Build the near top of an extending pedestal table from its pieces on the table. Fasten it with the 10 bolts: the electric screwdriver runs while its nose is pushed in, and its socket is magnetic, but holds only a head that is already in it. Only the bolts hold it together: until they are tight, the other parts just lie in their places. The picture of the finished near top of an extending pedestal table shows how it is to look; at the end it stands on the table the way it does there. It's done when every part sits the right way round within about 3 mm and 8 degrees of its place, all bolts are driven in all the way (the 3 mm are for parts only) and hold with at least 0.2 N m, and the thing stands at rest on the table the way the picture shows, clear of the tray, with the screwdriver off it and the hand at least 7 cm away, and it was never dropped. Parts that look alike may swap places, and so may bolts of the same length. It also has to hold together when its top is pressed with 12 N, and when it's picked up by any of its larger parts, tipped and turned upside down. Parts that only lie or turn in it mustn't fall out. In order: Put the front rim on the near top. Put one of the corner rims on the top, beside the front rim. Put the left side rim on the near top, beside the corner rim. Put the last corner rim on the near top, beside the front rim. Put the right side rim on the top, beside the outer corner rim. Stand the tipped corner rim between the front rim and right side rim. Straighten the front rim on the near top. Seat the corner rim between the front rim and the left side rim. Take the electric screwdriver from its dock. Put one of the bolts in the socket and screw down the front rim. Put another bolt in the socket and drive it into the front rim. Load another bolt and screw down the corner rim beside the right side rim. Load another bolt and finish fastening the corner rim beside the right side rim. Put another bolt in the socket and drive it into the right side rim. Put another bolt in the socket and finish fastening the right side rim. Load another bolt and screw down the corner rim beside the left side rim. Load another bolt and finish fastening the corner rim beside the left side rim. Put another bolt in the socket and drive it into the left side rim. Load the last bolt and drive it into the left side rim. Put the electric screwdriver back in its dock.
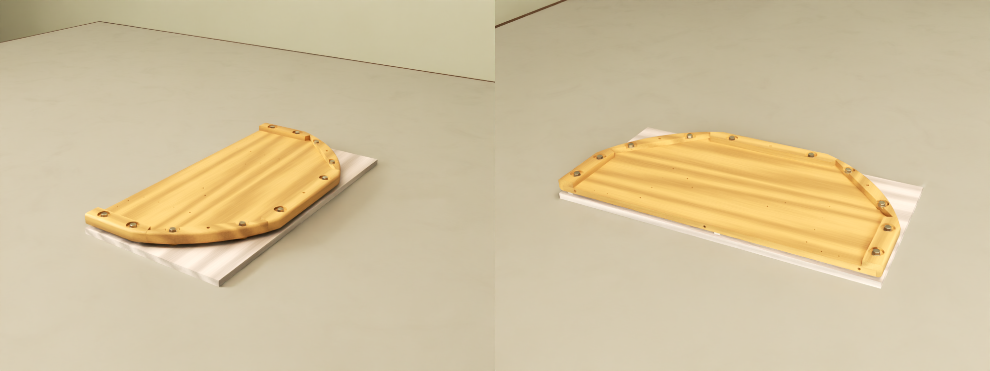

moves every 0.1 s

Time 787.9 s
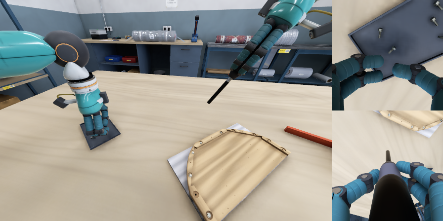C536 R545521323457590505448480417018t500483644i512520646m488517646e601474252 L444568313500600501480499598011t500515630i512487630m488487631e384506269 E512536

L499502500500497500500
L497505501500492500500
L496509502500489500500
L495512502500488500500
L497512501500490500500
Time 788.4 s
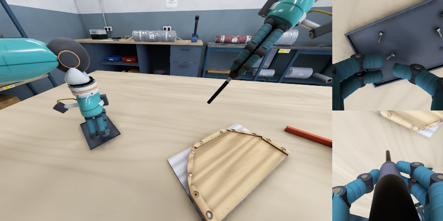C536 R545521323457590505448480417018t500483644i512520646m488517646e601474252 L442572314500600500466500594011t500515630i512487630m488487631e384508268 E512536

L499510501500495500500
Rm500479492 L501507500
hold
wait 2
Rm500479491
hold
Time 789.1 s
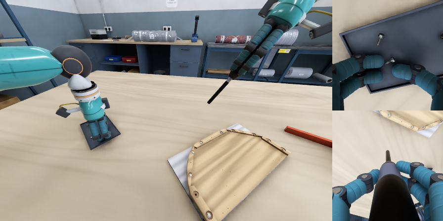C536 R545521323457590505448480417018t500483644i512520646m488517646e601474252 L442575314500600501462499592010t500515629i512487630m488487630e384510267 E512536

Lt500499500i500499501
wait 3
Lt500495500i500504500m500505500
hold
Li500505500
Lt500496500i500504500m500504500
Li500504501m500504501
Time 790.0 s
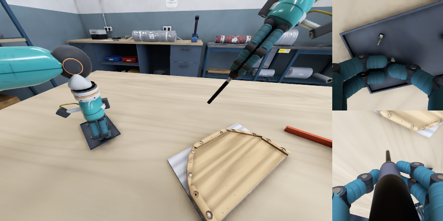C536 R545521323457590505448480417018t500483644i512520646m488517646e601474252 L442575314500600501462499592000t500509629i512492630m488492630e384510267 E512536

Lt500497501i500504501m500504501
Lt500499499i500501499m500501499
Lt500496497i500504498m500503498
Lt500493495i500506496m500506496
Li500505498m500505498
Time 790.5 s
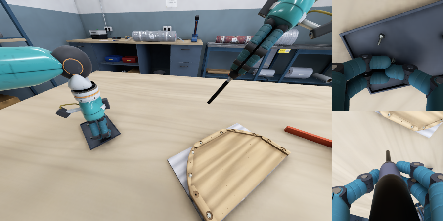C536 R545521323457590505448480417018t500483644i512520646m488517646e601474252 L442575314500600500462500592000t500505628i512496629m488496629e384510267 E512536

Lt500497498i500503499m500502499
Lt500499499i500501500m500500501
hold
hold
hold
